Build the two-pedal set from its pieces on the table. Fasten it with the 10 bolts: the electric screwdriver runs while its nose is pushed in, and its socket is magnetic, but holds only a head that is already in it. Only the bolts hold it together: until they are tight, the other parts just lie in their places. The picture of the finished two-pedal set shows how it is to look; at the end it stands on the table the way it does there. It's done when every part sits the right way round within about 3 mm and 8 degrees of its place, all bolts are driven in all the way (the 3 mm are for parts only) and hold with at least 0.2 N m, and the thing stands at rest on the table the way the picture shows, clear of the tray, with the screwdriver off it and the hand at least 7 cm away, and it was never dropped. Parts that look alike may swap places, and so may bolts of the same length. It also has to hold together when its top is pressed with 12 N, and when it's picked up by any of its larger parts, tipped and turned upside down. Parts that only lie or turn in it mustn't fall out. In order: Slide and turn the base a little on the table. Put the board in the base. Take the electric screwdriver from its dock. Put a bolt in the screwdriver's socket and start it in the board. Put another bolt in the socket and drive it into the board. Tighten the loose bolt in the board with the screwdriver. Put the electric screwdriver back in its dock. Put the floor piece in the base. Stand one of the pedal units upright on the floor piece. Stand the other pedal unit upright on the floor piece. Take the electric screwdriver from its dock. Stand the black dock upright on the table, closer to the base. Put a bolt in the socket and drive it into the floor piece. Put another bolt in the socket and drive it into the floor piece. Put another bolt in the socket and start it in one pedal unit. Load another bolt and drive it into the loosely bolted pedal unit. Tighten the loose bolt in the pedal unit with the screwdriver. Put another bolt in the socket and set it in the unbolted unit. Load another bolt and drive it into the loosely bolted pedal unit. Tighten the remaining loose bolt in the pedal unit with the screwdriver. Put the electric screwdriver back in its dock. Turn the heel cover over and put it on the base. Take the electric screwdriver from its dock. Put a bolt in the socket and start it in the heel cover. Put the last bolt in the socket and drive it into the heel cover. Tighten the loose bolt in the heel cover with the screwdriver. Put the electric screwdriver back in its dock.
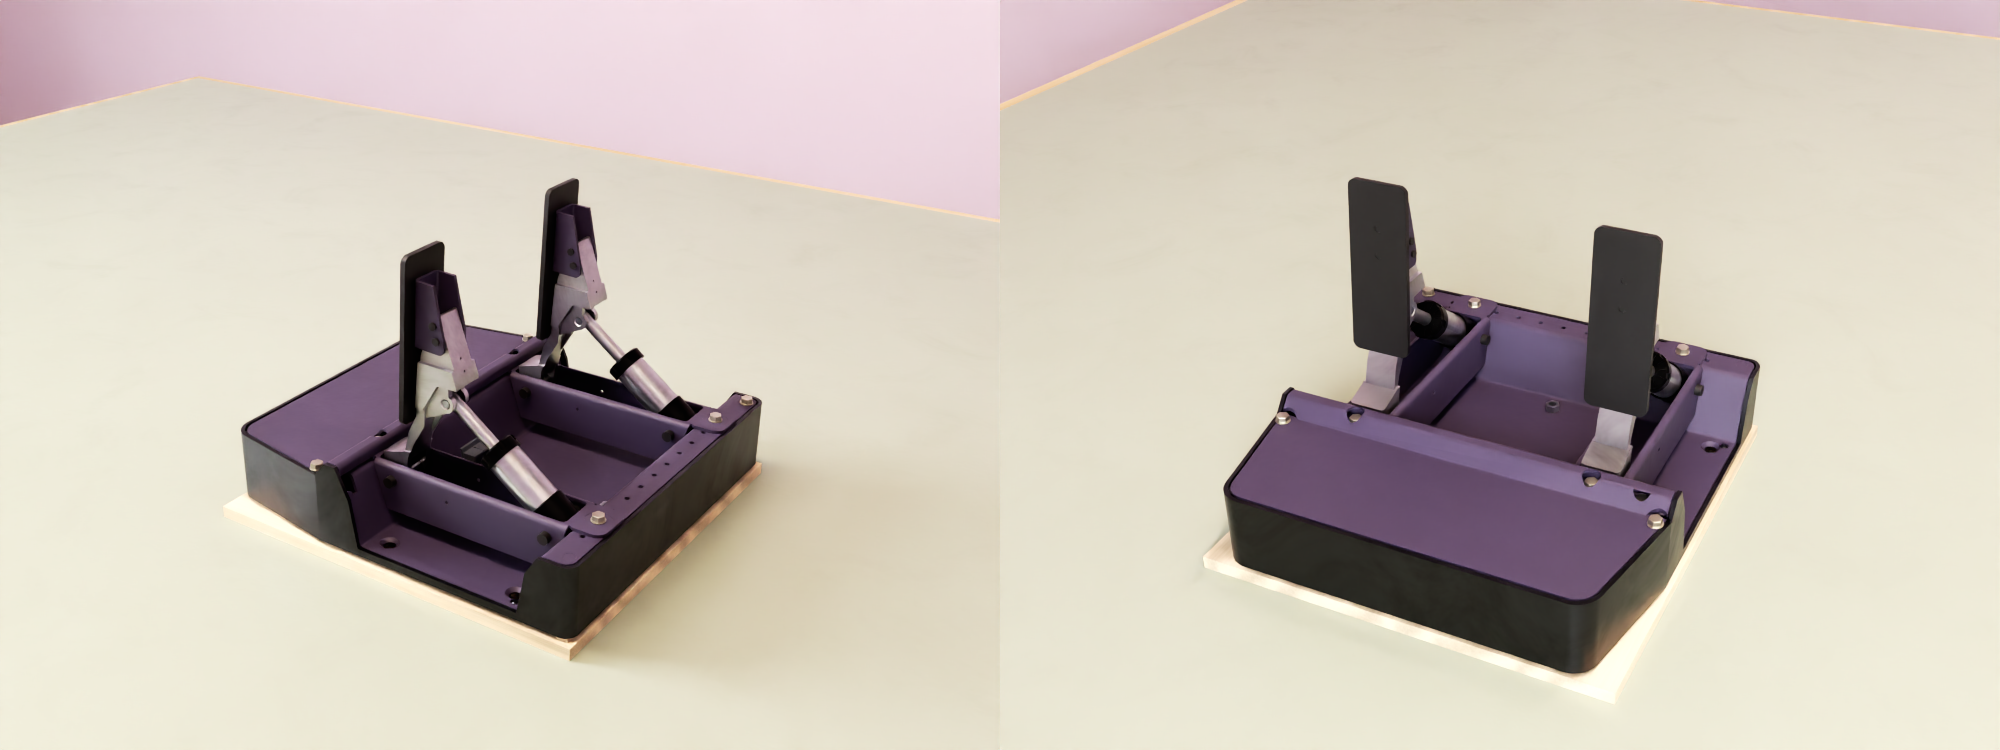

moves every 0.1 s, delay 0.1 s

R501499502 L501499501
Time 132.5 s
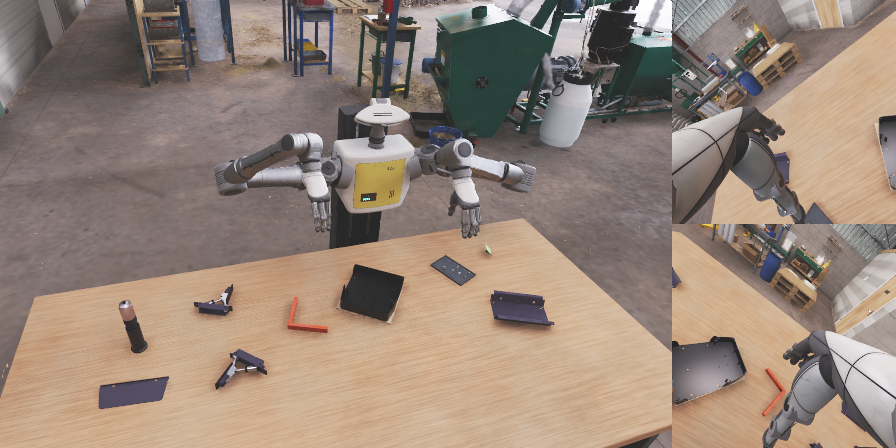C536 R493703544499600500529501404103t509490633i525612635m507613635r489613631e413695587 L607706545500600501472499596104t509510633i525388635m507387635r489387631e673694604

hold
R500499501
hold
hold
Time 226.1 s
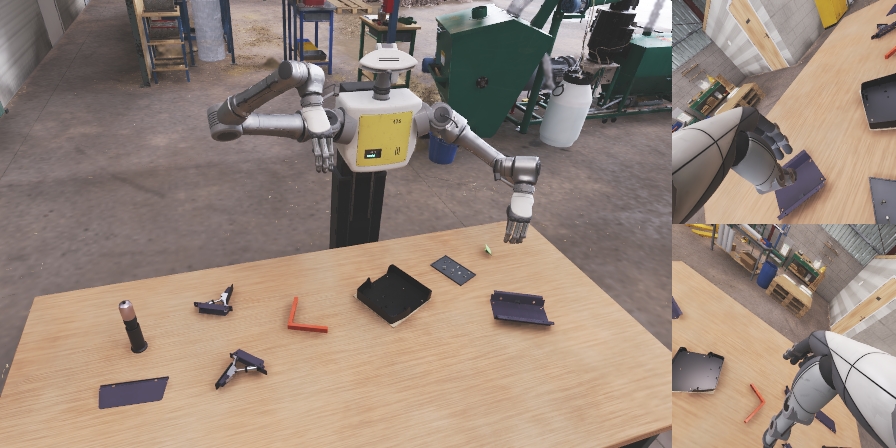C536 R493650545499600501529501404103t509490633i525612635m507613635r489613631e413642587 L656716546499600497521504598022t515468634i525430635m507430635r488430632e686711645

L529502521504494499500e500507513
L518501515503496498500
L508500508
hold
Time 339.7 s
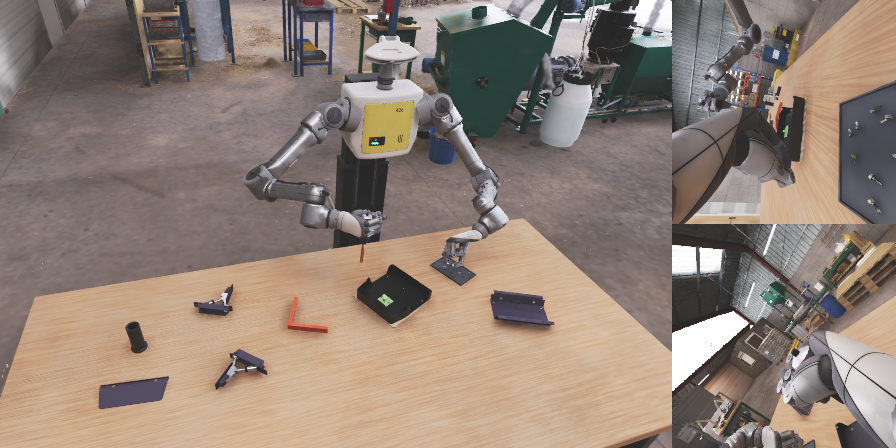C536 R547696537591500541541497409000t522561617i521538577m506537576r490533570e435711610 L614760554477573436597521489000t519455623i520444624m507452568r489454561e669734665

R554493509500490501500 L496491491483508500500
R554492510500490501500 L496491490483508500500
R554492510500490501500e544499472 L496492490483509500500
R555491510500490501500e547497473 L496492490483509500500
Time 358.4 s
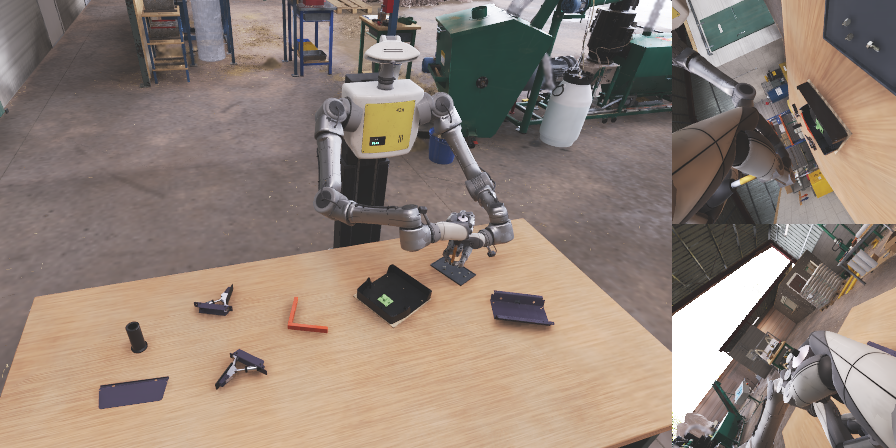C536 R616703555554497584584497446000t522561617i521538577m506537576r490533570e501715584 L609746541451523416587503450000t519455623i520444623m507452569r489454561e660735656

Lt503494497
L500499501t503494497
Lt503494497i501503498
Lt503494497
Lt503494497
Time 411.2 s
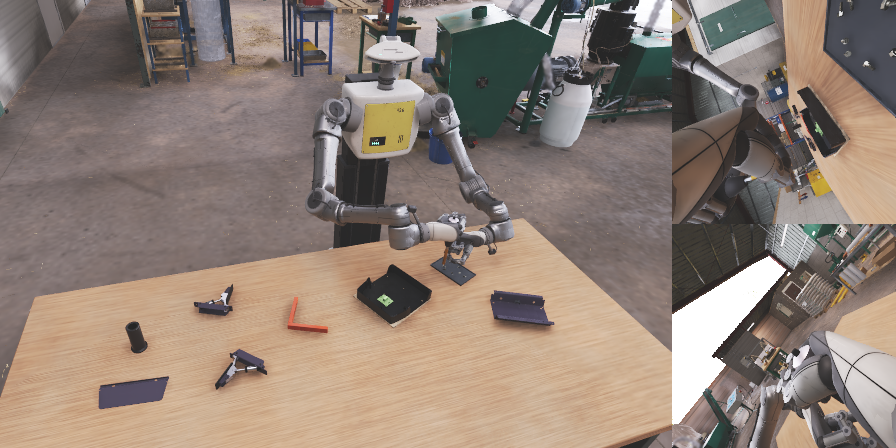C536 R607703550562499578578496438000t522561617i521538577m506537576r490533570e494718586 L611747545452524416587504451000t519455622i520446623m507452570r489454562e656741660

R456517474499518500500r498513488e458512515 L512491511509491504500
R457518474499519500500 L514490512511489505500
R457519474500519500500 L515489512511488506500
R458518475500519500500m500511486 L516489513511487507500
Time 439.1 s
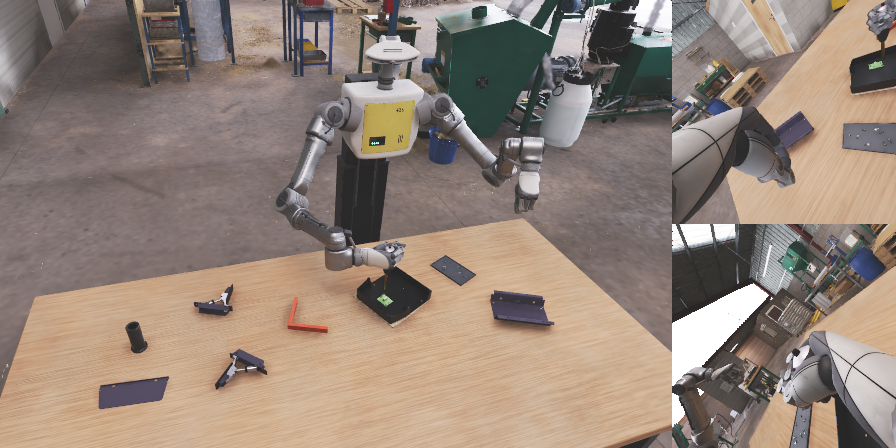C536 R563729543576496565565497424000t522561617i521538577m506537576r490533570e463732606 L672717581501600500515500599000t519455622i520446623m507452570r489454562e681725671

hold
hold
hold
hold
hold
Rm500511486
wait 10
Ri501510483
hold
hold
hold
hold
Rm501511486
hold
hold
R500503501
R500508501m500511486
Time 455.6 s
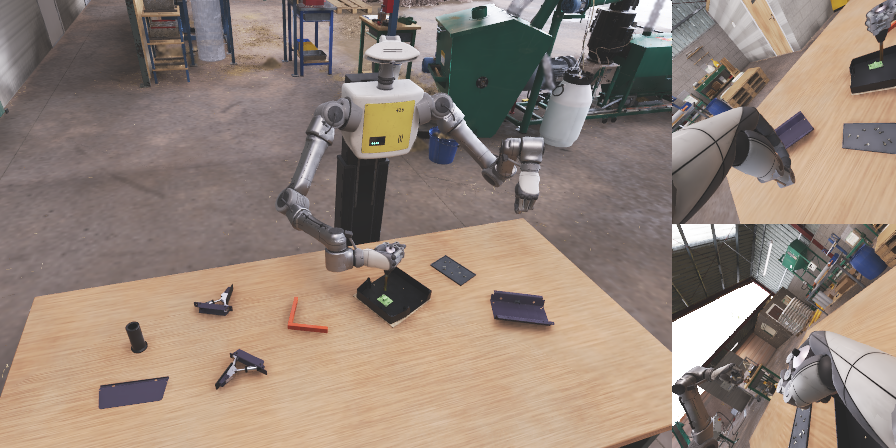C536 R563729541576497565565498424000t522561617i521538577m506537576r490533570e465731604 L672717581501600500515500599000t519455622i520446623m507452570r489454562e681725671

R501496478m500512486
R501500477499499501500
R501502483499499501500
R501502492
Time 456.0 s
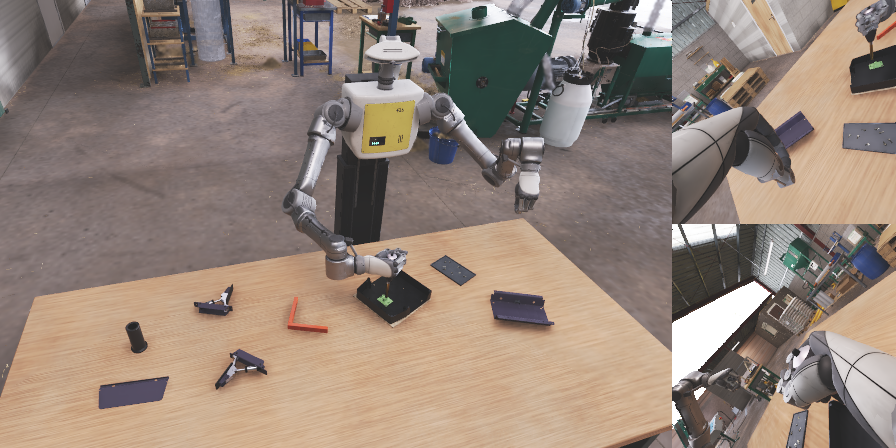C536 R563729532574497567567497426000t522561617i521538577m506537576r490533570e473727597 L672717581501600500515499599000t519455622i520446623m507452570r489454562e681725671

R500502499
hold
hold
Rm501512486
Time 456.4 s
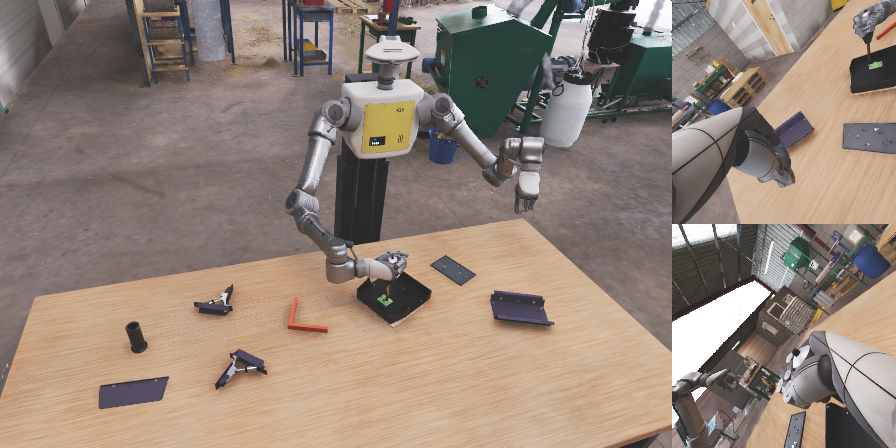C536 R563730531574497567567497426000t522561617i521538577m506537576r490533570e474727597 L672717581501600500515499599000t519455622i520446623m507452570r489454562e681725671

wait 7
Rm500511486
hold
hold
hold
hold
hold
hold
Rm499512486r499513488
Ri501510483
hold
hold
hold
hold
hold
Rm500512486
hold
R499502501
R499506501
R499507500e505498496
R500506500
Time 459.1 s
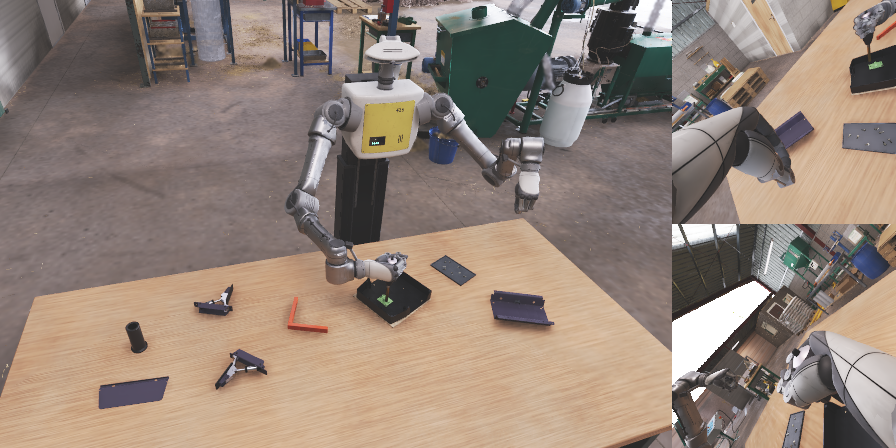C536 R563731531574497567567497426000t522561617i521538577m506537576r490533570e474727597 L672717581501600500515500599000t519455622i520446623m507452570r489454562e681725671

R499504500m501512486
R499503501
hold
hold
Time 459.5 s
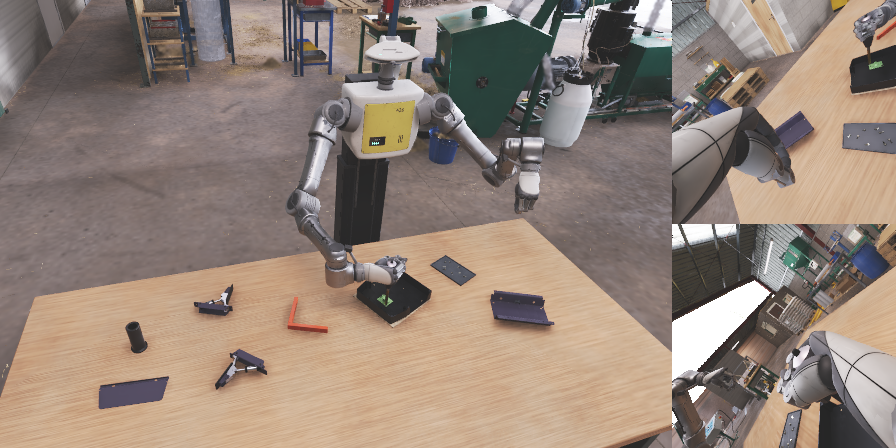C536 R563734531574497567567497426000t522561617i521538577m506537576r490533570e475727596 L672717581501600500515499599000t519455622i520446623m507452570r489454562e681725671

hold
hold
hold
Rr499513489
Rm500511486
hold
Ri501510482
hold
hold
hold
hold
hold
Rm499511486
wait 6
Rm500512486
hold
hold
hold
hold
hold
R500499502m501511486
hold
hold
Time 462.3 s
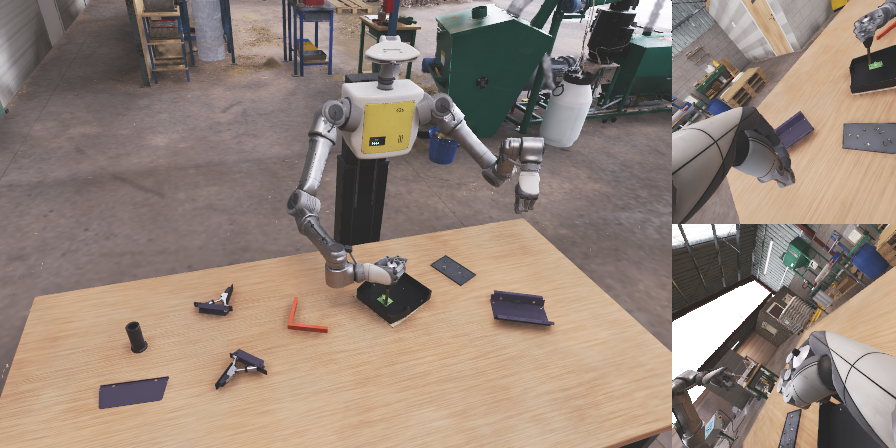C536 R563734531574497567567497426000t522561617i521538577m506537576r490533570e475727596 L672717581501600500515499599000t519455622i520446623m507452570r489454562e681725671

Rr498513488
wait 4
Rm500512486
hold
R501499502
R501500502r499513489
R500501502
R499500501
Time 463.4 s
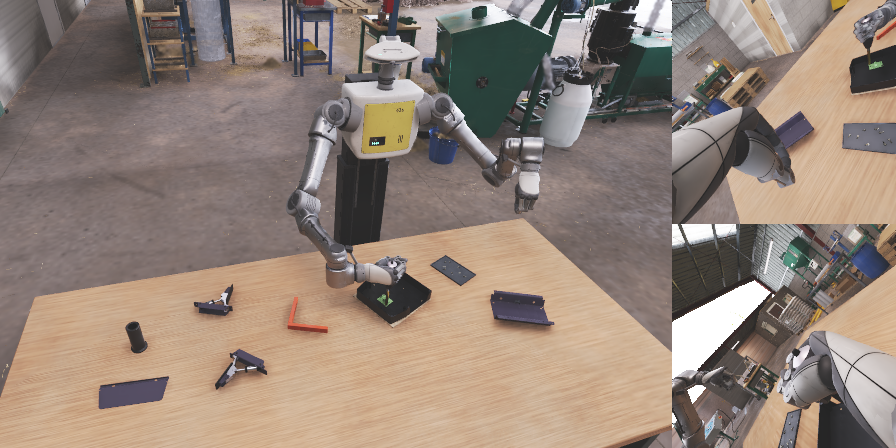C536 R564735531574497567567497426000t522561617i521538577m506537576r490533570e475727596 L672717581501600500515499599000t519455622i520446623m507452570r489454562e681725671

hold
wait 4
Rm499511486
Rr499513488
hold
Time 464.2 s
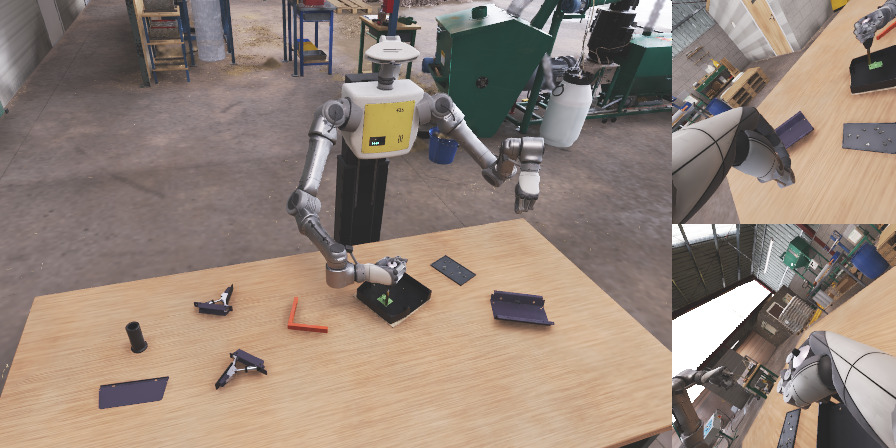C536 R563735531574498567567497426000t522561617i521538577m506537576r490533570e475727596 L672717581501600500515500599000t519455622i520446623m507452570r489454562e681725671

hold
hold
hold
hold
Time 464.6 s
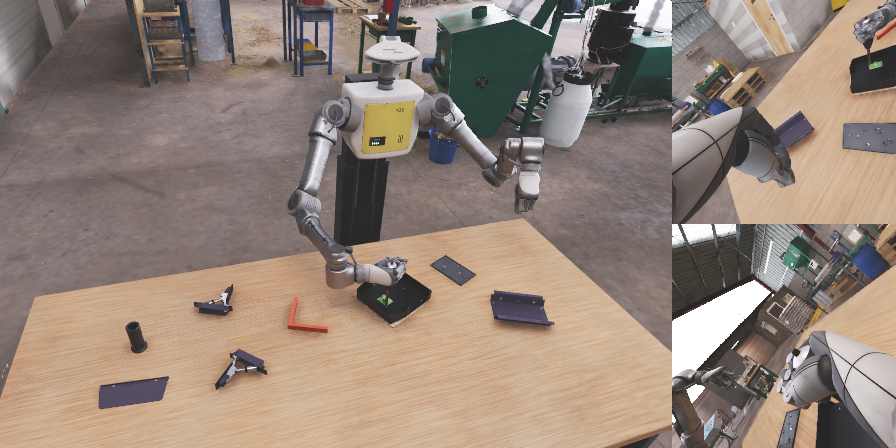C536 R563735531574497567567497426000t522561617i521538577m505537576r490533570e476727596 L672717581501600500515499599000t519455622i520446623m507452570r489454562e681725671

Rm500512487
hold
hold
Ri502510482m501511486
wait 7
Rm500511486
Rr499513489
R500498502i501510482
R500500502
R501502503
R500503503
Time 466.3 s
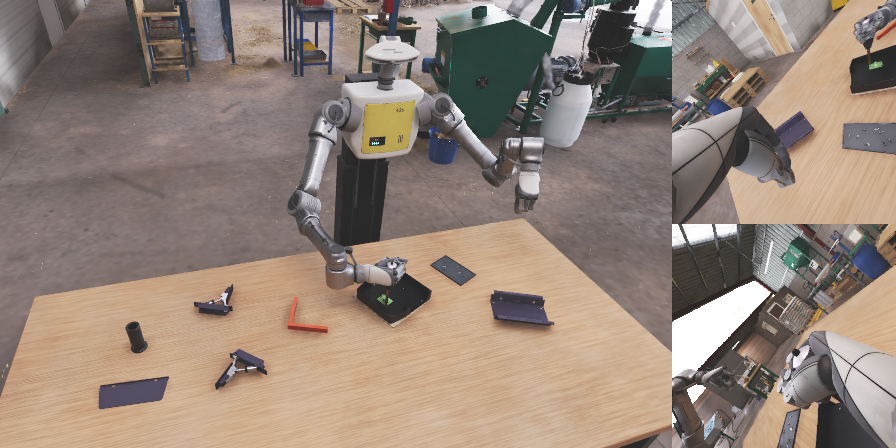C536 R563735531574497567567497426000t522561617i521538577m506537576r490533570e476727596 L672717581501600500515500599000t519455622i520446623m507452570r489454562e681725671

R500504502
hold
R500503500
hold
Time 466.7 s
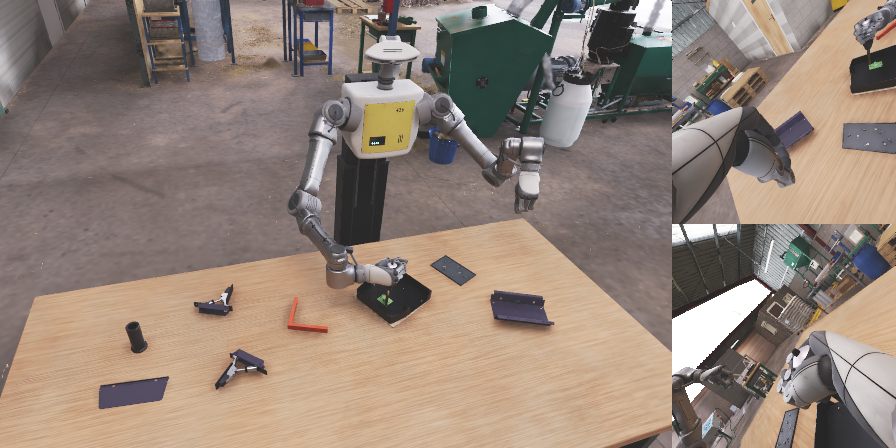C536 R564736531574499567567497426000t522561617i521538577m506537576r490533569e476727596 L672717581501600500515500599000t519455622i520446623m507452570r489454562e681725671

hold
R498503501
Rm499511486
hold
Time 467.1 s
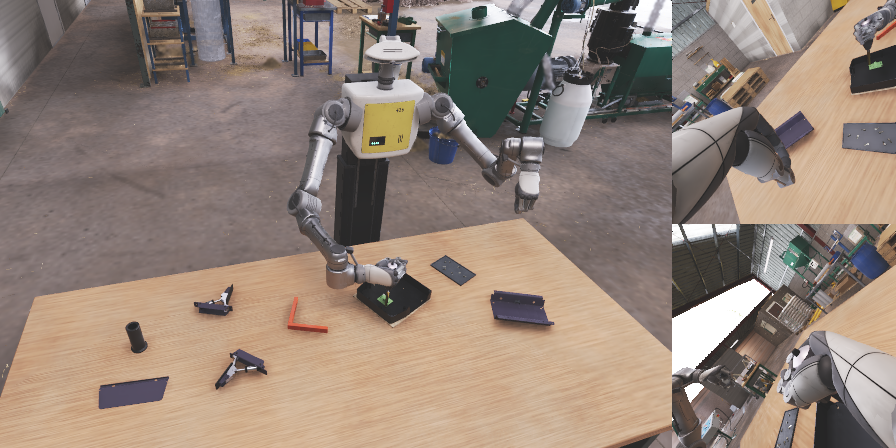C536 R564736531574499567567497426000t522561617i521538577m506537576r490533570e476727596 L672717581501600500515500599000t519455622i520446623m507452570r489454562e681725671

hold
hold
hold
hold
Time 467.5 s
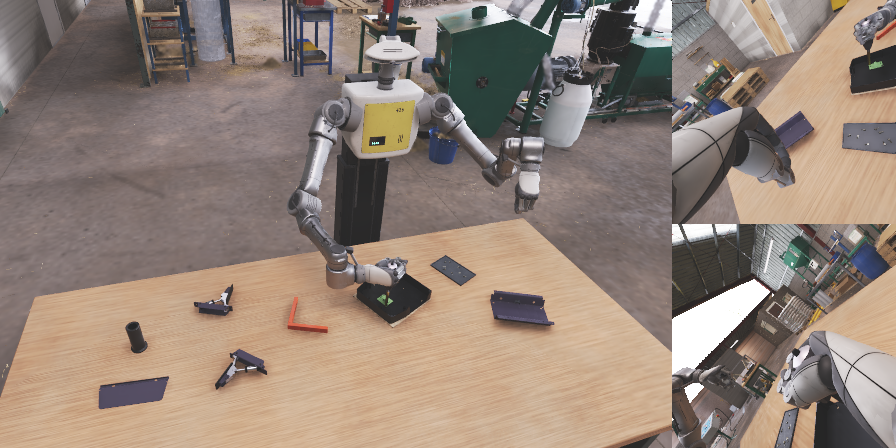C536 R564736531574499567567497426000t522561617i521538577m506537576r490533570e476727596 L672717581501600500515500599000t519455622i520446623m507452570r489454562e681725671

hold
hold
hold
hold
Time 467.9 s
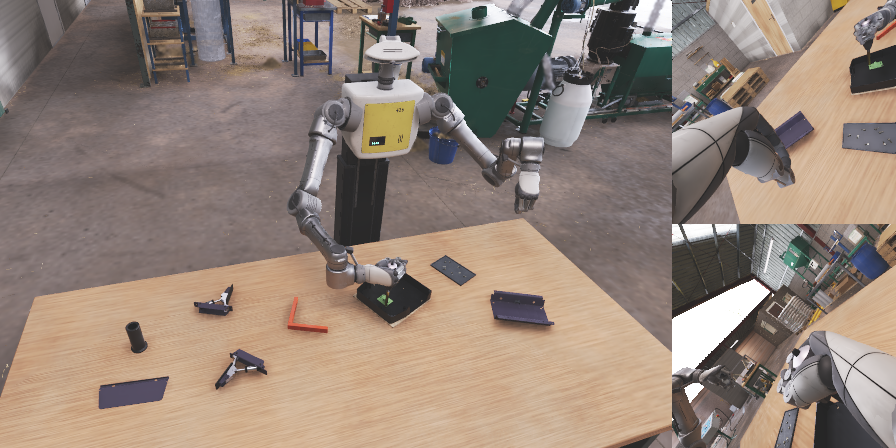C536 R564736531574499567567497426000t522561617i521538577m506537576r490533570e476727596 L672717581501600500515500599000t519455622i520446623m507452570r489454562e681725671

hold
R498500500
R498497500m500512486
R497496501501497499500
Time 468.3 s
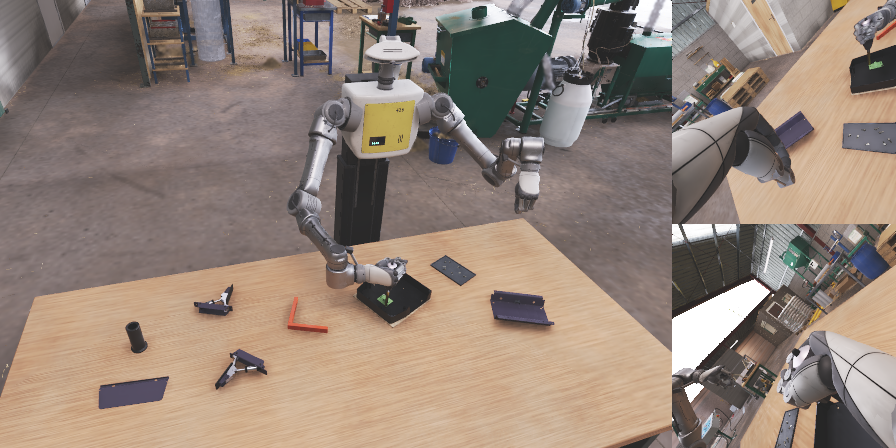C536 R564736531574498567567497426000t522561617i521538577m506537576r490533570e476727596 L672717581501600500515500599000t519455622i520446623m507452570r489454562e681725671

R496497502500494499500
R497496503500494500500
R498496503500496500500
R500496501499500500500
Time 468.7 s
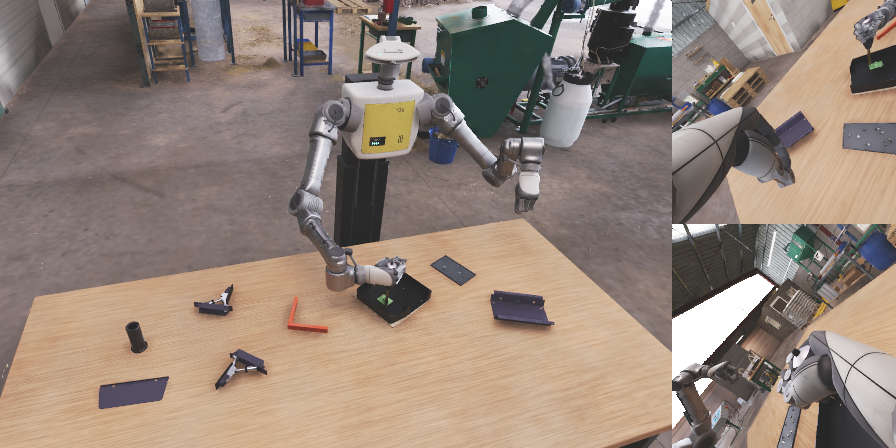C536 R562735532570497572572497430000t522561617i521538577m506537576r490533570e478726594 L672717581501600500515499599000t519455622i520446623m507452570r489454562e681725671

R502496500499505501500
R502496500499508501500r498513489
R501497500499507500500
R500499501499502500500
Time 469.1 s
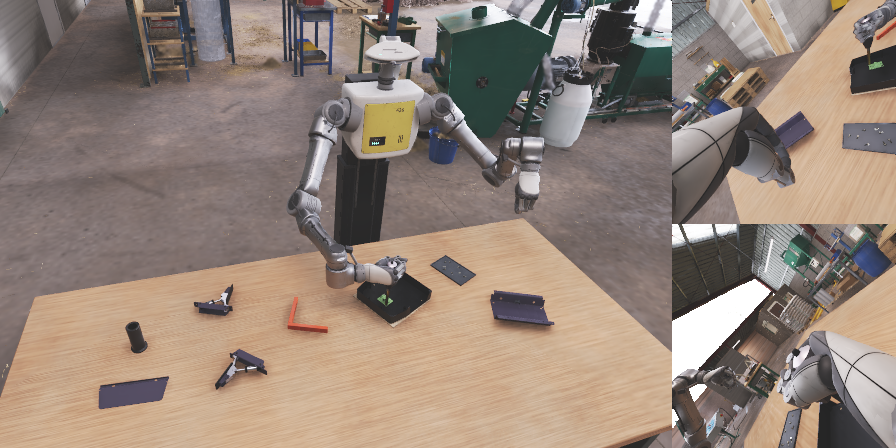C536 R563734531574497567567497425000t522561617i521538577m506537576r490533570e476727596 L672717581501600500515500599000t519455622i520446623m507452570r489454562e681725671

R499499502499496501500
R498498502499495501500i501510483
R499497502
R500494501499501500500
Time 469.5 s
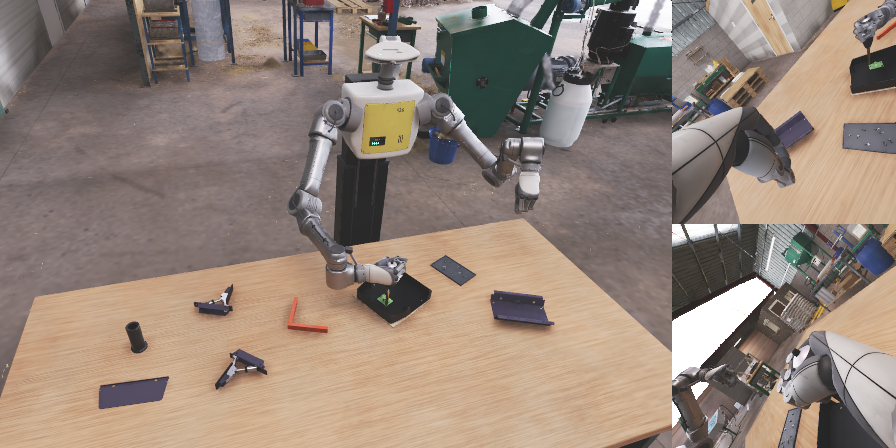C536 R563735531572497569569497428000t522561617i521538577m506537576r490534570e477727595 L672717581501600500515499599000t519455622i520446623m507452570r489454562e681725671

R500491500499503500500m501511486
R500488501r499513488e494497499
R500487502500501501500
R500489502
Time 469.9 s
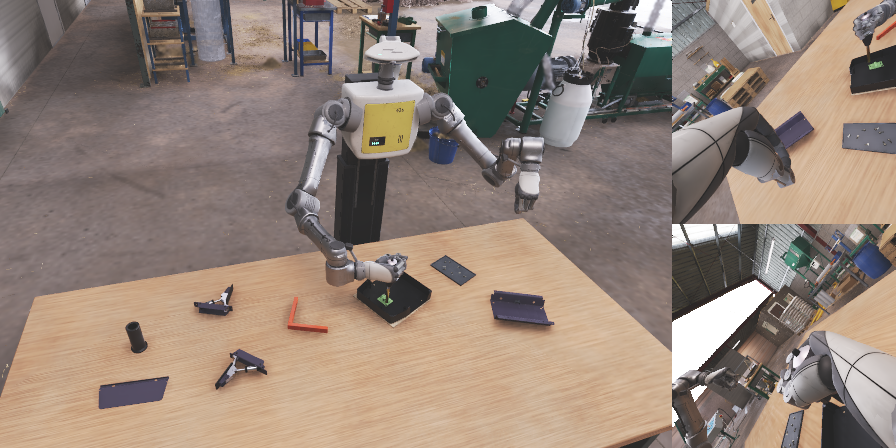C536 R563731531574497567567497426000t522561617i521538577m506537576r490533570e475726596 L672717581501600500515500599000t519455622i520446623m507452570r489454562e681725671

hold
hold
hold
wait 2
Rm500511486
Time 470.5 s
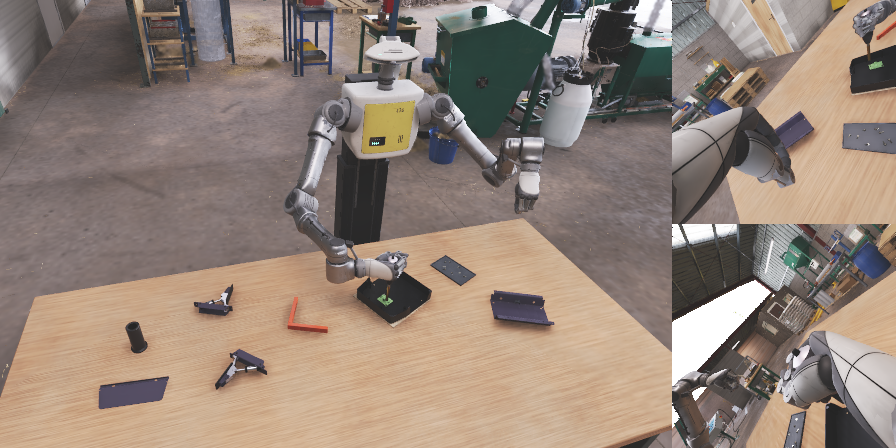C536 R563729531574497567567497426000t522561617i521538577m506537576r490533570e473726596 L672717581501600500515499599000t519455622i520446623m507452570r489454562e681725671

Ri501510482r499513489
hold
hold
hold
hold
hold
hold
hold
hold
hold
hold
hold
Rm499511486
hold
hold
hold
hold
hold
Rm500511486
hold
hold
hold
hold
Rm501512487
hold
hold
Rm500511486
hold
hold
hold
hold
hold
Rr499513488
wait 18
Rm500511485
hold
hold
hold
hold
hold
hold
hold
R500497501
R499493502
R499488502
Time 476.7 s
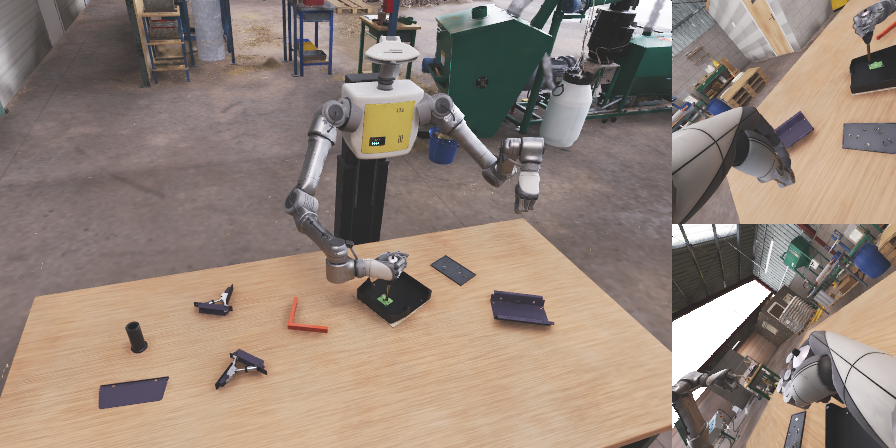C536 R563729531574497567567497426000t522561617i521538577m506537576r490533569e473726596 L672717581501600500515499599000t519455622i520446623m507452570r489454562e681725671

R498481502
R499474501
R499472501
R500475502
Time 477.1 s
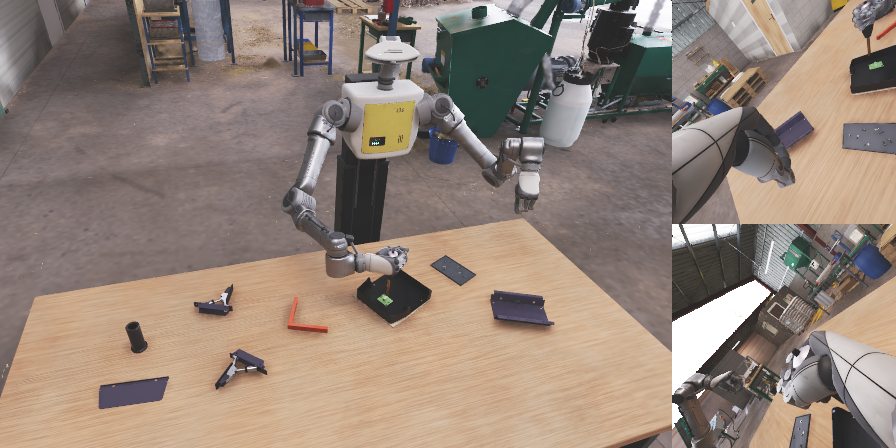C536 R563722531574497567567497426000t522561617i521538577m506537576r490533569e471724595 L672717581501600500515499599000t519455622i520446623m507452570r489454562e681725671

R500481502m499511486
R500487502r499513489
R499493501
Rm500511486
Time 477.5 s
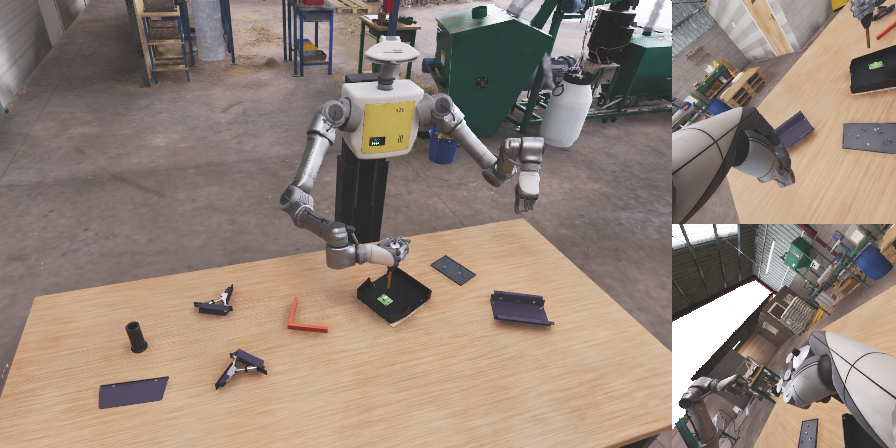C536 R563715531574497567567497426000t522561617i521538577m505537576r490533570e468722595 L672717581501600500515499599000t519455622i520446623m507452570r489454562e681725671

hold
hold
Ri502510482
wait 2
B500497500
B500490500
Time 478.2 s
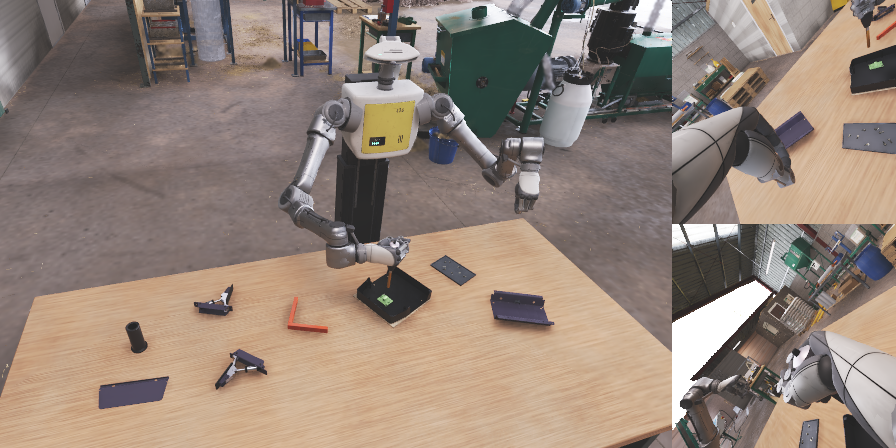C536 R563714531574497567567497426000t522561617i521538577m506537576r490533570e468722595 L672717581501600500515500599000t519455622i520446623m507452570r489454562e681725670

B499481500
B499472500
B499464500
Rm501511486 B499456499
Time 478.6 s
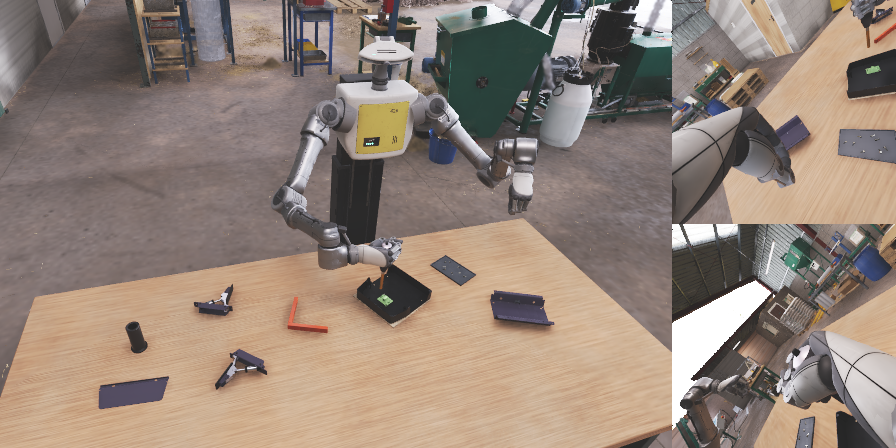C536 R552714529574497567567497426000t522561617i521538577m506537576r490533570e458722592 L661717578501600500515500599000t519455622i520446623m507452570r489454562e670725667

B498449499
B498443499
Ri501510483 B498437500
B498433500
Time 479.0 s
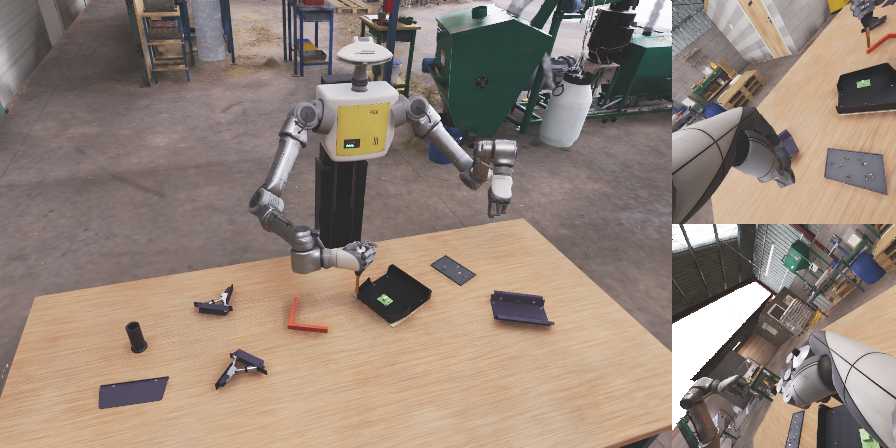C536 R530714522574497567567497426000t522561617i521538577m506537576r490533570e435722586 L638717572500600500515500599000t519455622i520446623m507452570r489454562e648725661

B498431499
Rm500511486 B498428499
B498427499
B498428499
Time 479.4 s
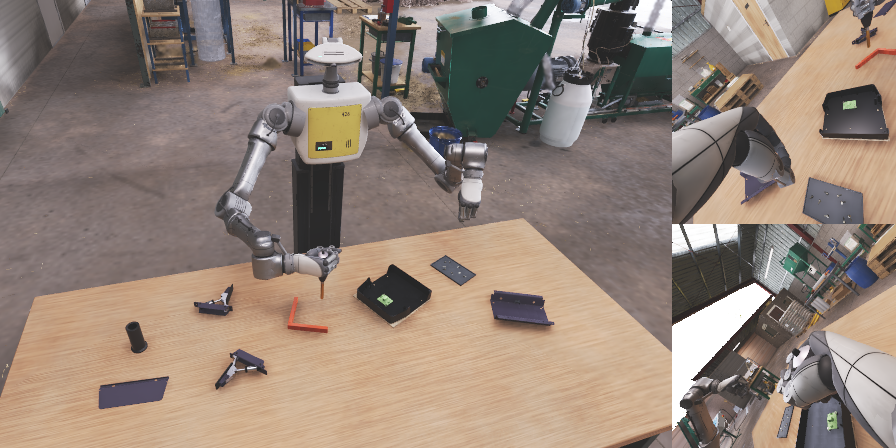C536 R504714515574497567567497426000t522561617i521538577m506537576r490533570e413722580 L613717565501600500515500599000t519455622i520446623m507452570r489454562e626725655

B498430499
B498433500
B498437500
B498442499
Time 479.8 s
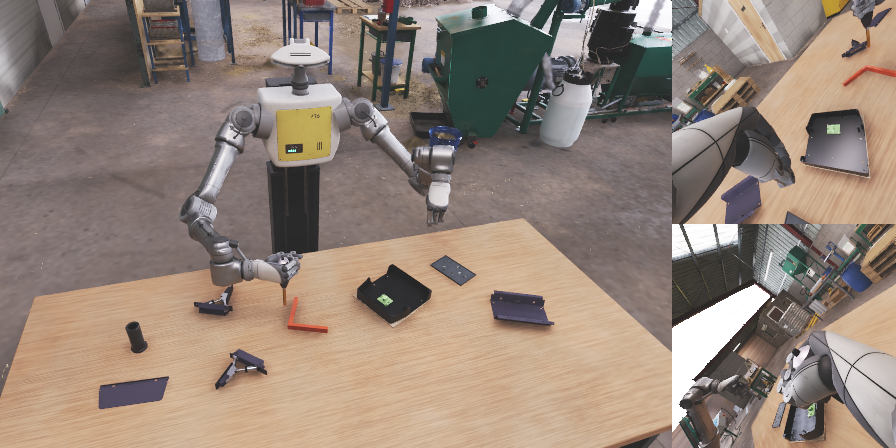C536 R472714507574497567567497425000t522561617i521538577m506537576r490533570e378722571 L581717556501600500515499599000t519455622i520446623m507452570r489454562e591725646

B498448499
B499455500
L502500502 B499463500
B499471500
